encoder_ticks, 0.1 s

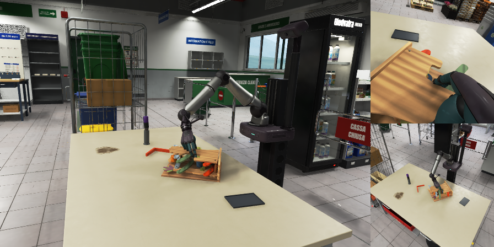R joints 8 54 13 76 36 53 -75, 594 135 90, -32 14 -94, 51 86 -5, 73, tips 15 2 125, 23 97 127, 6 83 126, -10 44 56, -21 42 51. Torso joints 643. Base. Camera 1202 1401 573, -38 -90 -22, -92 39 3
2135,2663,2193,2913,2463,2654,1192,73,15,2,125,23,97,127,6,83,126,-10,44,56,-21,42,51,643,0,0,2048

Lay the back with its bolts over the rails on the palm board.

2136,2665,2197,2920,2466,2645,1185,56,15,19,125,23,93,128,6,75,125,-10,44,55,-21,41,51,643,0,0,2048
